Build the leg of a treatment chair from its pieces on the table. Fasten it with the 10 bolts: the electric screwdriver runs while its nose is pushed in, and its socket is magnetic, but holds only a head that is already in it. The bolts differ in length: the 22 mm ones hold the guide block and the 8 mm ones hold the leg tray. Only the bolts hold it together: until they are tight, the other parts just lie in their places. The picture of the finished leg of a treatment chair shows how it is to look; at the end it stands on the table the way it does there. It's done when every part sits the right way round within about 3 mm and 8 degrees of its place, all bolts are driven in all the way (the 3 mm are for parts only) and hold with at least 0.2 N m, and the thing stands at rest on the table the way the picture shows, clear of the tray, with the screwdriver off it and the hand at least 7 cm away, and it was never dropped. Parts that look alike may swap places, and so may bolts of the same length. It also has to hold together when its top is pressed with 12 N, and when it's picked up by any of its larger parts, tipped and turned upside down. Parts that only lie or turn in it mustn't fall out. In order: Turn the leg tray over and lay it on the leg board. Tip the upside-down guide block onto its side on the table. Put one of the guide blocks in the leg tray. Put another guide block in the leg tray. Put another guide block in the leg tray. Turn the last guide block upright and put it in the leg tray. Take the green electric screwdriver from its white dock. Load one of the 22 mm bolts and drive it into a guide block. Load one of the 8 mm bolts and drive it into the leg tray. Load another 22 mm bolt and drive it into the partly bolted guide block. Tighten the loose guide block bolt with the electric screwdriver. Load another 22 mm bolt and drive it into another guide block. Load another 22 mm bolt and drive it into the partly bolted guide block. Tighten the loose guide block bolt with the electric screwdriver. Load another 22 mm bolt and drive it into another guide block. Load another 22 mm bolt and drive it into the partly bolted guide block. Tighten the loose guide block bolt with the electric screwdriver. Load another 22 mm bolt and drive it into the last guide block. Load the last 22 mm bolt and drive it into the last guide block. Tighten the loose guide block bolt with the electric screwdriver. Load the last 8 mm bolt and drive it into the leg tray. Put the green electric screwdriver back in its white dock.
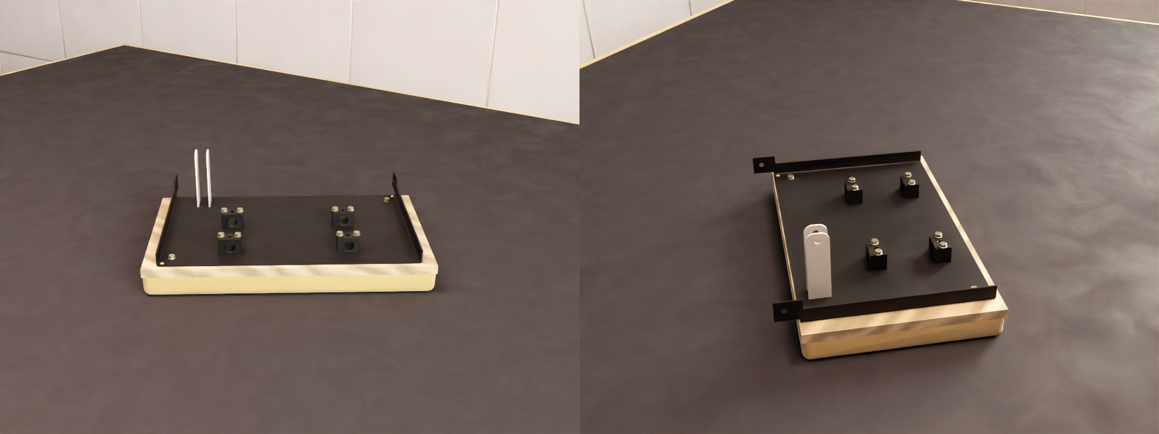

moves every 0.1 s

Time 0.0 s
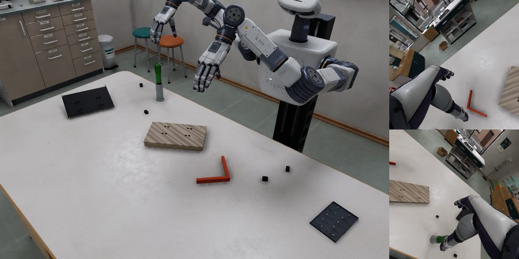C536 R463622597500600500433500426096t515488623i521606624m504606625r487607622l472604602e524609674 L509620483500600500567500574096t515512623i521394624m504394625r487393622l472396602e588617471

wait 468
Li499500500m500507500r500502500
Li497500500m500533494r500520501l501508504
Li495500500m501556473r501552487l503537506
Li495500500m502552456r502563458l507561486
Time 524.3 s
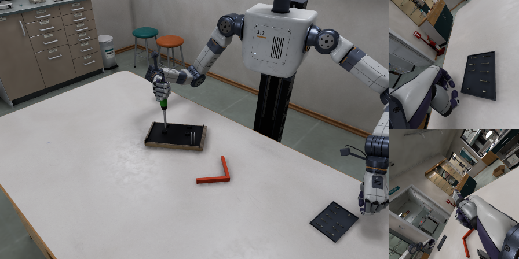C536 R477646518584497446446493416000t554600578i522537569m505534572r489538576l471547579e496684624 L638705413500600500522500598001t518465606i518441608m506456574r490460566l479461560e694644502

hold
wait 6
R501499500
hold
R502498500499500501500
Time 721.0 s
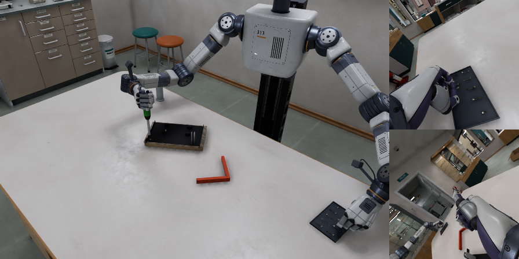C536 R461651510595499470470496405000t554600578i523534562m505531567r489534572l472543576e480671604 L620711404483597517572500569000t518459606i519447608m506455563r490457556l478458551e669651488

R500497499e485486517 L499498501501500501500
R501495496500501501500 L495493503502498502500
R501492489500502500500 L490487505502496503500
R503491480500503498500 L483483509503494504500
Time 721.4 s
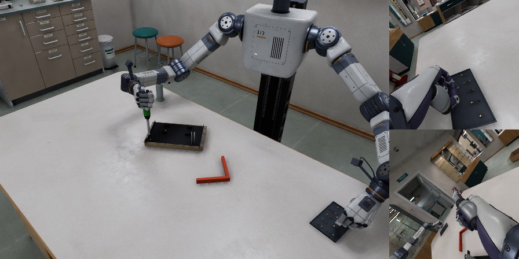C536 R461650508595499469469496405000t554600578i523534562m505531567r489534572l472543576e476668607 L618709405481596519570500571000t518459606i519447608m506455563r490457556l478458551e671651488

R504492469501505496500 L476479513504491506500
R505495458501506493500 L469477516506489509500
R505498451502507491500 L466477517506487510500
R506501449502507491500 L465483518506487511500
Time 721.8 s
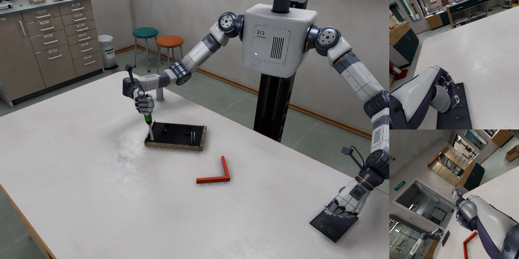C536 R463647493592490462462500407000t554600578i523534562m505531567r489534572l472543576e478668597 L607700411469593521560502580000t518459606i519447608m506455563r490457556l478458551e676651491

R506502452502507491500e509499469 L467487517505487511500
R507502457501507491500 L470492517504488510500
R507502461501507491500 L473494515503489509500e506502506
R508502464502506492500 L474497514503490509500
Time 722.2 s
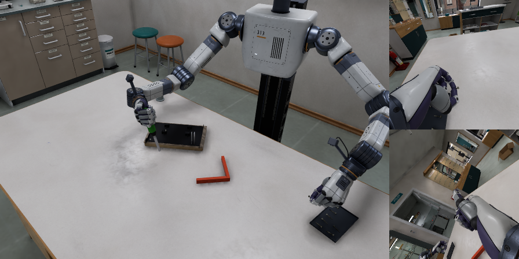C536 R465648475587480455455507411000t554600578i523534562m505531567r489534572l472543576e482668585 L594696417454586520545504589000t518459606i519447608m506455563r490457556l478458551e679652494

R509502467502506492500 L476498513502490509500
R510502470502506492500 L477498513502491508500
R512501471501506492500 L478498513502491507500
R513500473501506492500 L478499512502492507500
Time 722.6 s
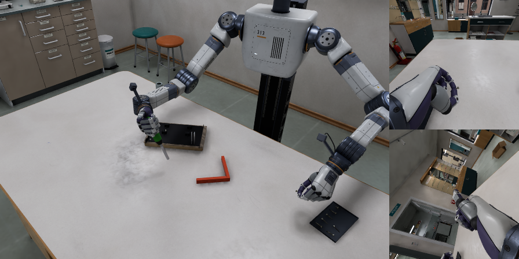C536 R468649464581472449450513414000t554600578i523534562m505531567r489534572l472543576e487668577 L585695421444581516535506594000t518459606i519447608m506455563r490457556l478458551e679655496

R515501474502506492500 L479502511502492507500
R515502475502506492500 L480503510502492507500
R516502475502506492500 L480505511502491506500
R517501477501506492500 L480506511502491506500
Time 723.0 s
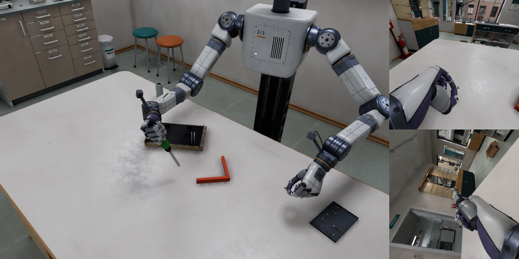C536 R474649453572463441445521419000t554600578i523534562m505531567r489534572l472543576e493670572 L576696426434574511522505597000t518459606i519447608m506455563r490457556l478458551e676661499

R519501479501506491500 L479508512502491506500
R519501481502506491500e514505494 L479509511502492506500
R521501481502506491500e512505495 L479509512502492506500
R523501483502507491500 L480509511502492506500
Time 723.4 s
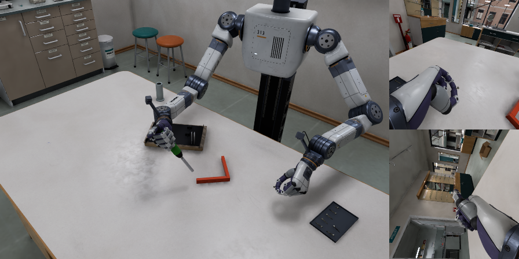C536 R480649444563456436442529424000t554600578i523534562m505531567r489534572l472543576e499672569 L567699430427569505511504599000t518459606i519447608m506455563r490457556l478458551e670670504

R527502484502507490500e514507498 L480509511501492505500
R529501486502507489500 L480509510501492505500
R533502487502507488500 L480508510501493504500
R538503489502508487500 L481506509501494504500
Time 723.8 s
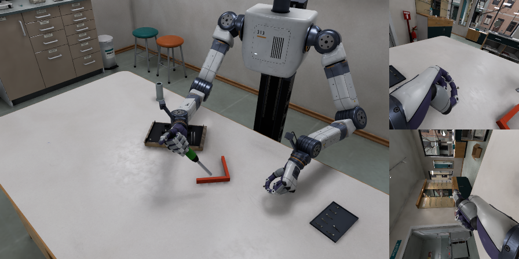C536 R491650438550450429440539430000t554600578i523534562m505531567r489534572l472543576e505675568 L560702434423563499500502600000t518459606i519447608m506455563r490457556l478458551e661680512

R543504490502509487500 L483503507501496503500
R545506492501509488500 L487500505501497502500e488507505
R540508493501507490500 L492498503
R533511494502504492500
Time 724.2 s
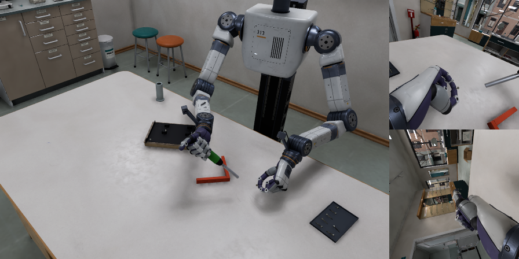C536 R507652435533444424440550437000t554600578i523534562m505531567r489534572l472543576e507675567 L554703436421561496496501600000t518459606i519447608m506455563r490457556l478458551e656683515

R524510495502502495500
R515509497501501498500
R508506498e509503498
hold
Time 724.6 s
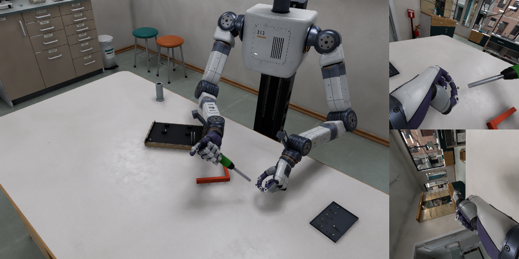C536 R514656433529444423441553439000t554600578i523534562m505531567r489534572l472543576e512677566 L554703436421561496496501600000t518459606i519447608m506455563r490457556l478458551e656683514

hold
hold
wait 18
L499499500
L493496502499499501500
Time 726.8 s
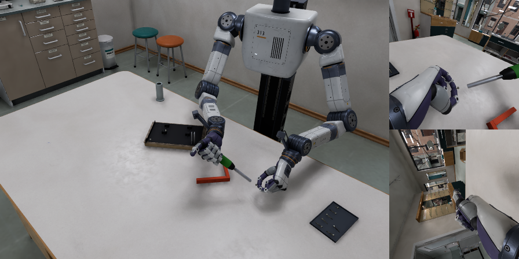C536 R514656433529444423441553439000t554600578i523534562m505531567r489534572l472543576e512677566 L554703436421561496496501600000t518459606i519447608m506455563r490457556l478458551e655683514

L488494504498498501500
R500500500 L488493504
L492495502
L496496501
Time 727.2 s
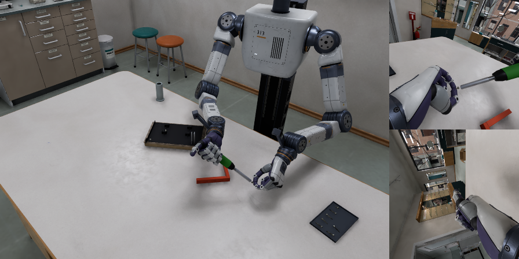C536 R514656433529444423441553439000t554600578i523534562m505531567r489534572l472543576e512677566 L550700437421560494494502600000t518459606i519447608m506455563r490457556l478458551e651685516

L497497501
hold
L499499502
L499500502499501500500t501496498
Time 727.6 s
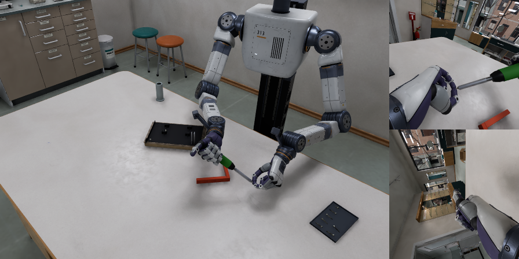C536 R514656433529444423441553439000t554600578i523534562m505531567r489534572l472543576e512677566 L549700437421561494494503600000t518459606i519447608m506455563r490457556l478458551e651685516

L500499501497503500500
L500499499495506500500
L500499498494508500500
L500499498494508500500
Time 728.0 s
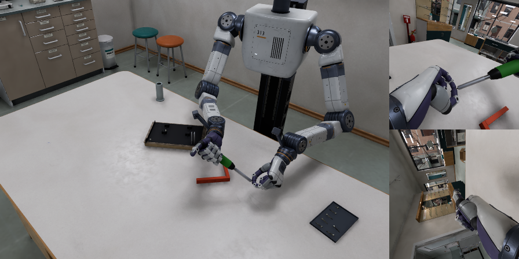C536 R514656433529444423441553439000t554600578i523534562m505531567r489534572l472543576e512677566 L549699437420560496501508600000t518459606i519447608m506455563r490457556l478458551e653684514

L500499498494507499500
L500499499
L500499500498502500500
L500500501
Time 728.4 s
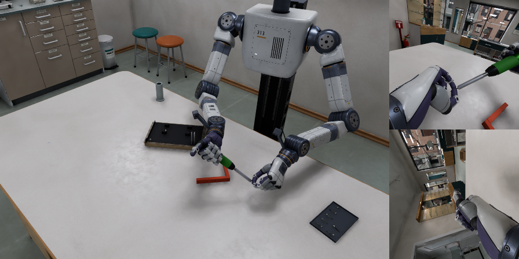C536 R514656433529444423441553439000t554600578i523534562m505531567r489534572l472543576e512677566 L549699437421561497507514599000t518459606i519447608m506455563r490457556l478458551e656681511

L501501500
L502502500
L503503499
L504503499
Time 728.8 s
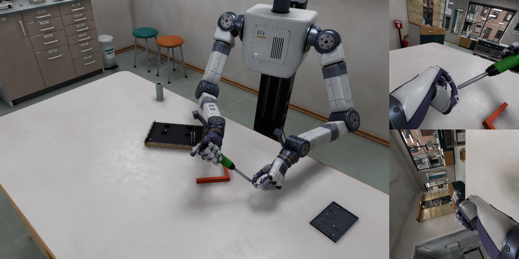C536 R514656433529444423441553439000t554600578i523534562m505531567r489534572l472543576e512677566 L549700437420560497507514599000t518459606i519447608m506455563r490457556l478458551e656681511

L505503499
hold
L502501500
hold
hold
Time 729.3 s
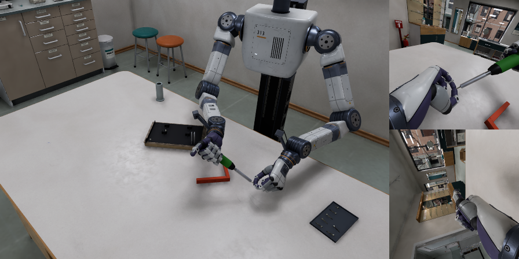C536 R514656433529443423441553439000t554600578i523534562m505531567r489534572l472543576e512677566 L550701436420560497507514599000t518459606i519447608m506455563r490457556l478458551e657681511

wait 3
L500500500t500498499i500502499
Lt500501500i500501500
Lt500502500i500498500
Lt500505500i500495500
Lt500507500i499491500m500501503r500501502l500501501
Li499493500m500501507r500504504l501503503
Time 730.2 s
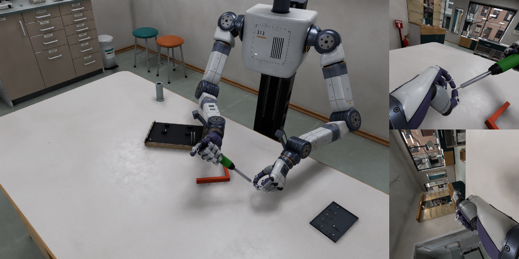C536 R514656433529444423441553439000t554600578i523534562m505531567r489534572l472543576e512677566 L550701436420560497507514599000t518464606i519442608m506455563r490457556l478458551e657681511

Lt499504500m500501509r500501505l500501504
Lr500501503l500501503
L500500501m500500505r500499505l500501506
L501501500
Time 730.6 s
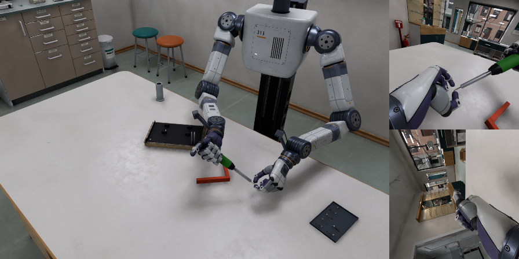C536 R514656433529444423441553439000t554600578i523534562m505531567r489534572l472543576e512677566 L550701436420560497507514599005t518467606i518438608m507457572r490459561l478460555e657681511

hold
Lr500500502
hold
Lr500501501
Lr500501501
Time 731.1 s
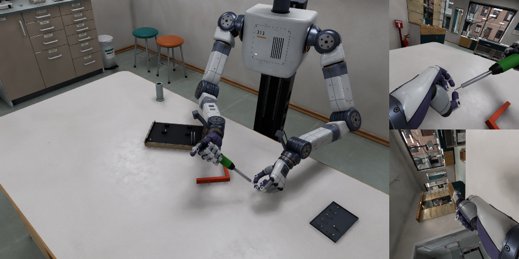C536 R514656433529444423441553439000t554600578i523534562m505531567r489534572l472543576e512677566 L551701436420560497507514599006t518468606i518438608m507457574r490460566l478461559e657681511

hold
hold
hold
hold
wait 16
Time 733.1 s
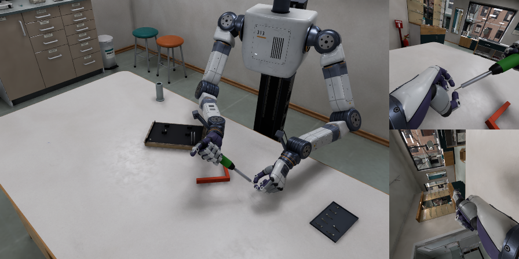C536 R514656433529444423441553439000t554600578i523534562m505531567r489534572l472543576e512677566 L551701436420560497507514599006t518468606i518438608m507457574r490460566l478461559e657681511

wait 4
R497497500 L503498501
R493494501 L506497501
R488490505 L511494500
R484488510500499502500 L515491499500501499500
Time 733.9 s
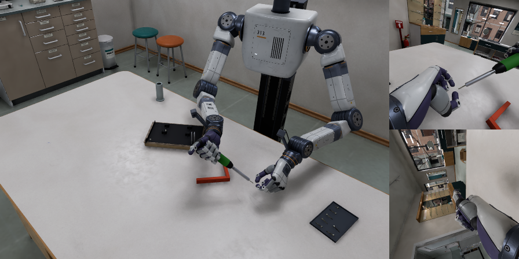C536 R511654434529444423441553439000t554600578i523534562m505531567r489534572l472543576e509676566 L553700436420560497507514599006t518468606i518438608m507457574r490460566l478461559e659680511

R480487523500497506500 L522484494499505496500
R477487535500496510500 L527477489497509493500t500497500i500503500
R475488545500494513500 L533470482496513489500t500496498i500504498r500500499
R476487548500493515500 L536469480496516487500t501490496i501509496m500500497r500500497l501499498
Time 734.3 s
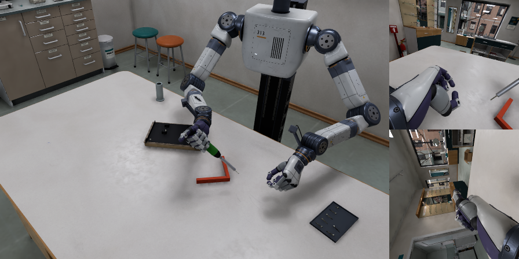C536 R505650444537447424438548437000t554600578i523534562m505531567r489534572l472543576e492673578 L561694434424565502516515598004t518467606i518439608m507457574r490460566l478461559e671667502

R476488550500493516500 L541474476496518485500t502486492i503513492
R477488551499493516500 L544483474495519484500t501488494i502510494m500500497r500500497l501499497
R477488551499493516500 L547490471495520483500t500494498i500505498m500500497r500500497l500500498
R478488551500493516500 L546493472495521483500t499507504i497494505m500500503r500500502l500500502
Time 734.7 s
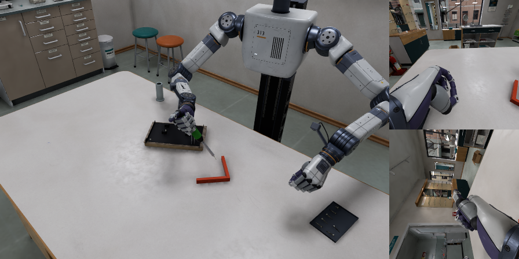C536 R495645465555457428436533431000t554600578i523534562m505531567r489534572l472543576e477668597 L580686423444582514544515588000t518458603i520447604m507456570r490460562l479460556e681645491

R477488551500493516500 L545497473495521484500r500500502l500501503
R477489551499493516500 L543502475494521484500i499495503m500501503
R477488551499493516500 L542512476494520485500m500500502r500500502
R477488550499493516500 L539522478495518485500
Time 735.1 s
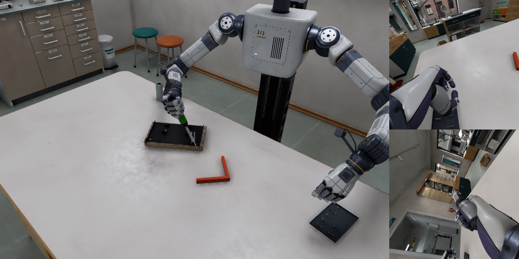C536 R487642485569470434436519425000t554600578i523534562m505531567r489534572l472543576e474666616 L598687413467592520569509572000t517465606i519442608m507457573r490460565l479461559e677642487

R477488550500493516500 L534530481496516487500
R477489551500492516500 L528532484496513489500
R476488551499492517500 L518532490497509492500
R477489550499493516500 L509530495
